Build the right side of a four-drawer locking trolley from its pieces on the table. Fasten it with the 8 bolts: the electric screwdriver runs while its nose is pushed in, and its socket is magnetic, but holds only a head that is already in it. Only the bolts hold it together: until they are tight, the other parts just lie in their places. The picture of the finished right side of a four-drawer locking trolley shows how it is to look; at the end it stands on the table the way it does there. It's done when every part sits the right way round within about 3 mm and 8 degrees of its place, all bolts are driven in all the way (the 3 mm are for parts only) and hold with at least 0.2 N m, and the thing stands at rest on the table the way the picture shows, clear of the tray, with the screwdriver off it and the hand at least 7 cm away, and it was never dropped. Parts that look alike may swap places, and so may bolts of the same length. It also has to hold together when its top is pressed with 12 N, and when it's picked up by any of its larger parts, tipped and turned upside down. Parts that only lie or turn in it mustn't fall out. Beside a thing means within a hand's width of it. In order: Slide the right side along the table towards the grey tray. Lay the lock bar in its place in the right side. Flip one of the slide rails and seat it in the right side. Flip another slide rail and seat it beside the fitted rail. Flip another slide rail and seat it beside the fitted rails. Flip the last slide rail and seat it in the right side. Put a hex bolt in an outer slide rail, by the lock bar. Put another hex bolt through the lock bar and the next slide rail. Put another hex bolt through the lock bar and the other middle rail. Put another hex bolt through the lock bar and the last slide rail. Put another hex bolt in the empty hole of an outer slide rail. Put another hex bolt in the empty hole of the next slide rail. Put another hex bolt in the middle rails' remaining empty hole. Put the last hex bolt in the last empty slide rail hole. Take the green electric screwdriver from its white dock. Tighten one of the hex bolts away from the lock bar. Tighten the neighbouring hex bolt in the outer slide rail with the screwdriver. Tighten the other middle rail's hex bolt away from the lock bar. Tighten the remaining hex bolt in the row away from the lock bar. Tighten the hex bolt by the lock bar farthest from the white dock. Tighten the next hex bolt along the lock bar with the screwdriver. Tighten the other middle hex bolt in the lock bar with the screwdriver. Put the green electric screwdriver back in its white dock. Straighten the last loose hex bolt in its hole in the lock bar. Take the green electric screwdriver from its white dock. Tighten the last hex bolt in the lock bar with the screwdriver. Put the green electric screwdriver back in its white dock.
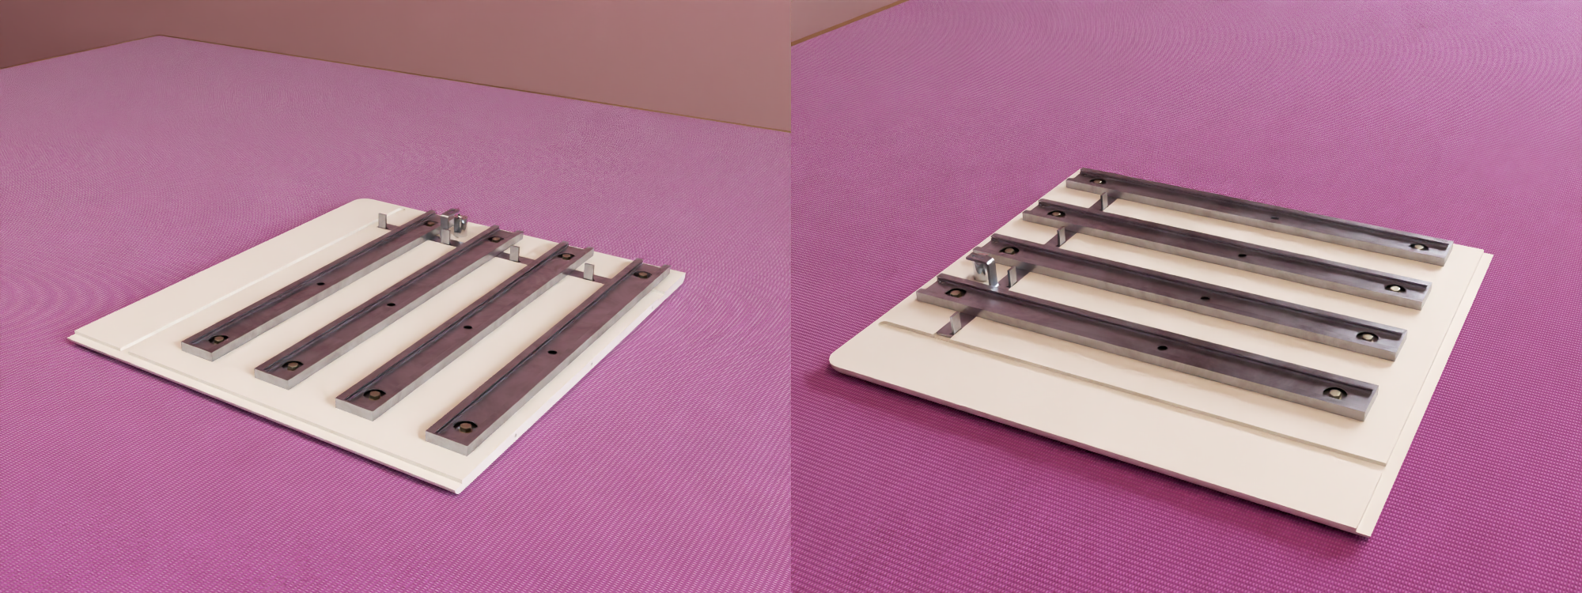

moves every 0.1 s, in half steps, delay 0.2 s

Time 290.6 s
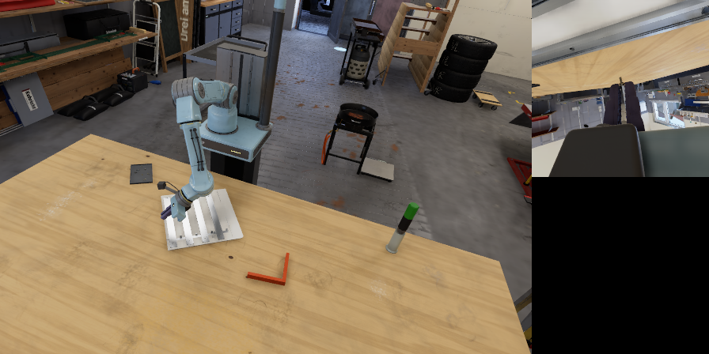C536 R429722471427566480527500404006e448624528

R539508436494492523500
R524520457496494515500
R511532476497498510500
R505538491e507544491
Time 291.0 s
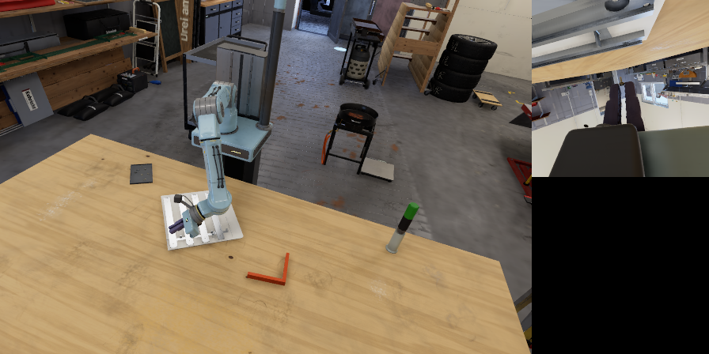C536 R438724457418551473532500405006e463636522

R502534499499498502500
R498520501
hold
hold
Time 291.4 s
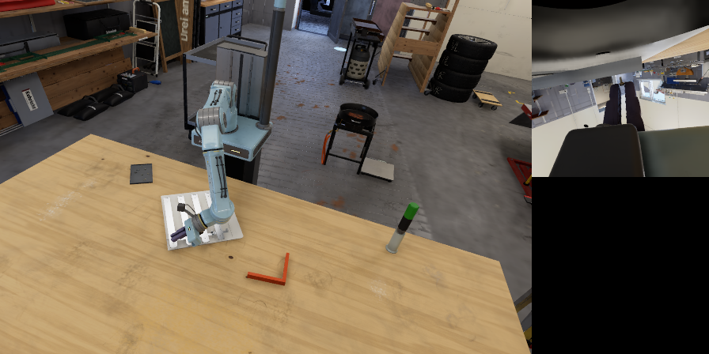C536 R438730456417549472532500405006e465643521

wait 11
R500502500
R502508501
R502510501
R500508500
